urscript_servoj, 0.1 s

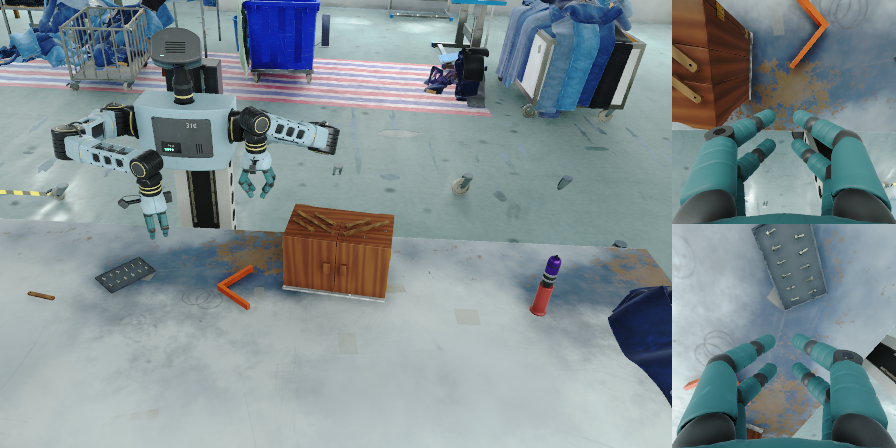R joints 99 12 -91 80 -81 93 41, 482 4 908, -1 -1 -100, -89 -45 1, 16, tips 18 -16 131, 19 16 131, -19 16 131, -19 -16 131. L joints 98 66 -68 112 -76 116 -41, 403 292 1014, 0 0 -100, 0 -100 0, 17, tips 18 17 131, 19 -17 131, -19 -17 131, -19 17 131. Torso joints 581. Base. Camera 1778 507 1832, -83 1 -56, -1 100 5
servoj([1.7338, 0.2156, -1.5951, 1.4000, -1.4168, 1.6169, 0.7114]) # right
rq_move(218) # right
set_thumb([0.018, -0.016, 0.131]) # right
set_index([0.019, 0.016, 0.131]) # right
set_middle([-0.019, 0.016, 0.131]) # right
set_ring([-0.019, -0.016, 0.131]) # right
servoj([1.7034, 1.1599, -1.1829, 1.9477, -1.3190, 2.0172, -0.7121]) # left
rq_move(216) # left
set_thumb([0.018, 0.017, 0.131]) # left
set_index([0.019, -0.017, 0.131]) # left
set_middle([-0.019, -0.017, 0.131]) # left
set_ring([-0.019, 0.017, 0.131]) # left
set_torso([0.581])
set_base([0.000, 0.000, 0.0000])

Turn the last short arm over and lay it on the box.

servoj([1.7141, 0.3408, -1.6171, 1.4292, -1.4379, 1.6015, 0.7175]) # right
rq_move(214) # left
set_thumb([0.018, 0.018, 0.132]) # left
set_middle([-0.019, -0.018, 0.131]) # left
